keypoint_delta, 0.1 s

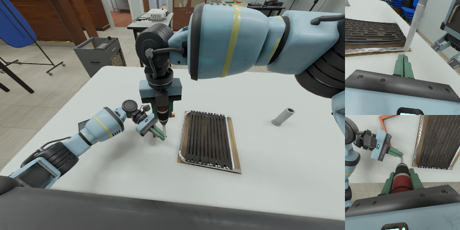R -32 299 258, 0 100 -4, 99 1 13, 37. L -43 476 268, 77 36 -53, -56 -1 -83, 2. Base. Head 5 50. Camera 532, 0 76 65, 100 0 0

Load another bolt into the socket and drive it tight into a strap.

R500481499512500502488500498 L497495501508484500503484493 B500500500
